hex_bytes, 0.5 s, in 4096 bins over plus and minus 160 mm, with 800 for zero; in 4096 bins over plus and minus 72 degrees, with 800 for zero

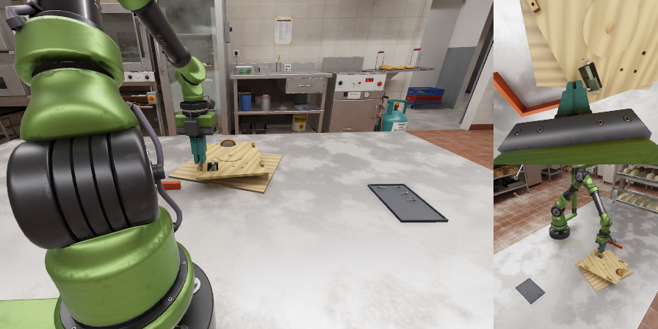R -132 251 579, 0 100 -1, 99 0 -10, 5. Camera 314, -1 43 90, 100 1 0

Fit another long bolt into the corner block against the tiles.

7F680680080B800806D4A
